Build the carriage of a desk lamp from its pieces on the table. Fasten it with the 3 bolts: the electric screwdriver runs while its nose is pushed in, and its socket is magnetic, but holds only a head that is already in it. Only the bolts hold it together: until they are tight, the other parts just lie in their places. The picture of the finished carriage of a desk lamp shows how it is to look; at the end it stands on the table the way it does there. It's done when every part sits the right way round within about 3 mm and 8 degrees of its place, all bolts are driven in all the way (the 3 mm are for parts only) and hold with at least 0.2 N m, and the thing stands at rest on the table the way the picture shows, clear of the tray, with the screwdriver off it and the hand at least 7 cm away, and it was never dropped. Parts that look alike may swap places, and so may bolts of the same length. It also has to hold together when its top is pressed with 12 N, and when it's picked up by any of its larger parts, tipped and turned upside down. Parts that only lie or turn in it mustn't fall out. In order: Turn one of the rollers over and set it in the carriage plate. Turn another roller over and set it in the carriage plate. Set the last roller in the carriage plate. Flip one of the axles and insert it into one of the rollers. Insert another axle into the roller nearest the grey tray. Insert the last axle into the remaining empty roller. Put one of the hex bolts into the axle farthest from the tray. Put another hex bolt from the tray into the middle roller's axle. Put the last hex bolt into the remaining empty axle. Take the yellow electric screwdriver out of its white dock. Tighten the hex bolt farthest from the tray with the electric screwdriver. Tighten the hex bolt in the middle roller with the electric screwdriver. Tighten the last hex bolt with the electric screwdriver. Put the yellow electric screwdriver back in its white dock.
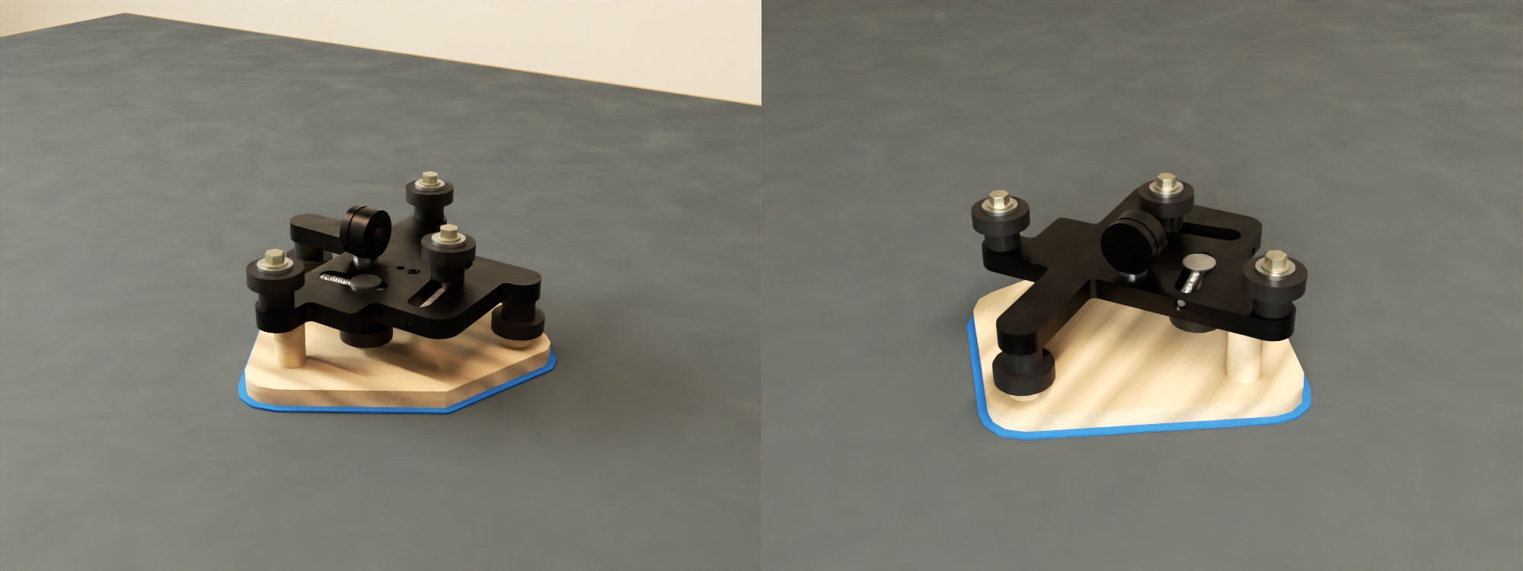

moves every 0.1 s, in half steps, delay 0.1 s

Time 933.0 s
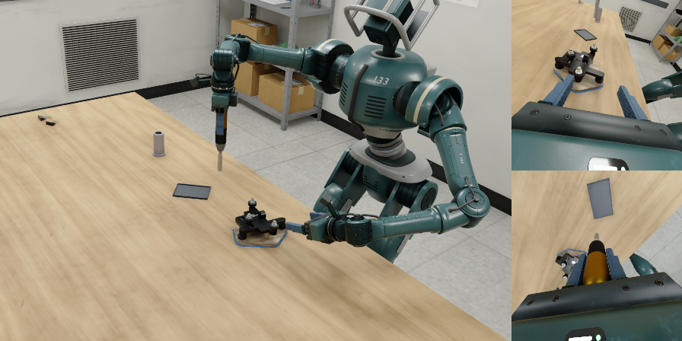C528 R489678628500600500506500600034e494635702 L547715572442538572578500563080e650684551

R567498418498490501500
R567498418500490500500
R566500416500490500500e531490417
R566500416500490500500
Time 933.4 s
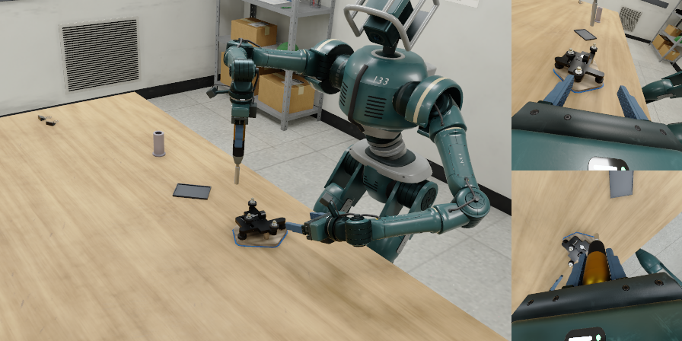C528 R503678611500600500499500600034e497635684 L547715572442538572578499563080e650684551

R567498418498490501500
R568498420498490501500
R566500421499490498500
R564502425499492498500
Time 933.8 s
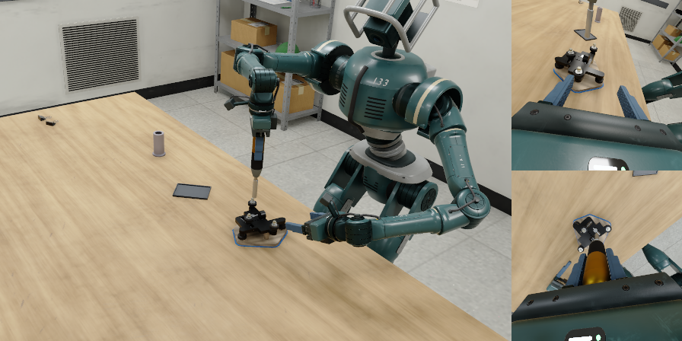C528 R516678593500600500492500600034e506633667 L547715572442538572578499563080e651685551

R556506434498494501500
R542512450498494501500
R525516468500496500500
R513514483500498500500
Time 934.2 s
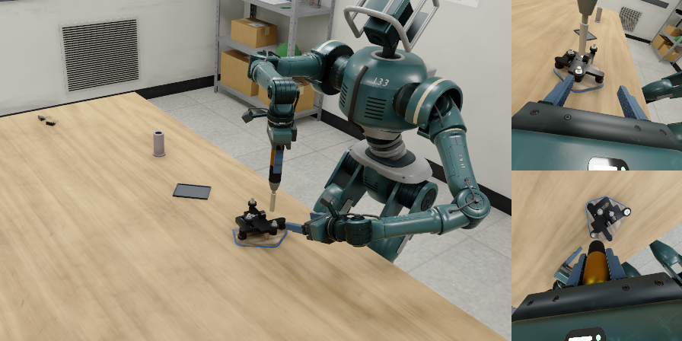C528 R528680579500600499486501599034e517634653 L547715572442538572578499563080e651685551

R505508492
R501504497
R500502500
hold
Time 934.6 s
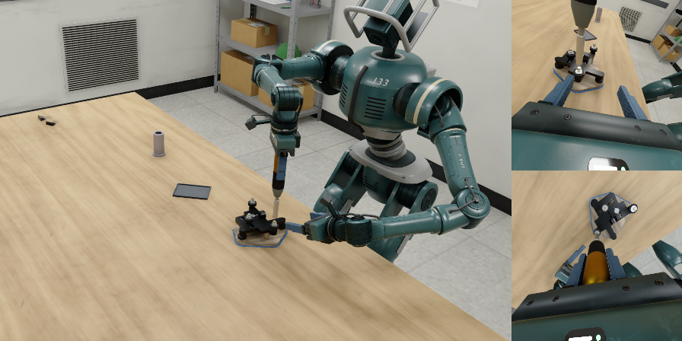C528 R529683577500600499486501599034e519635650 L547715572442538572578499563080e651685551

hold
hold
hold
R500498500
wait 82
R498500501
R499502503
R499504503
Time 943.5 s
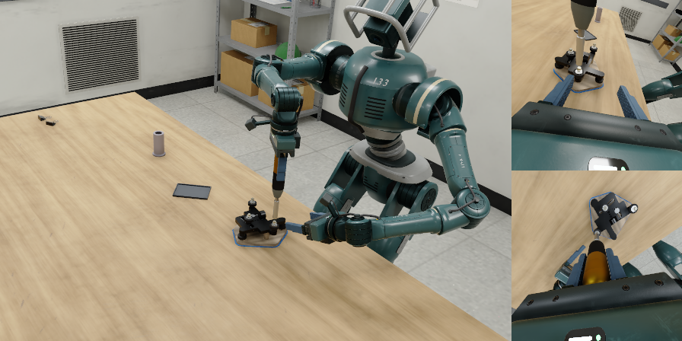C528 R529683577500600499486501599034e519635650 L547715572442538572578499563080e651685551

R500506500
R500506500
R500506500
R498506501
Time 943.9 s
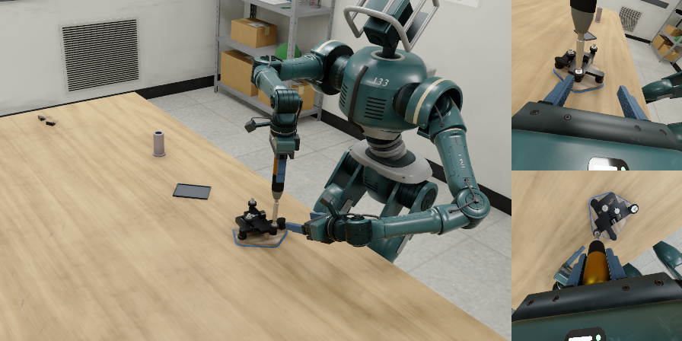C528 R529685577500600500485500599034e518636651 L547715572442538572578499563080e651685551

R498506501
R500506500
R500504500
R500498500
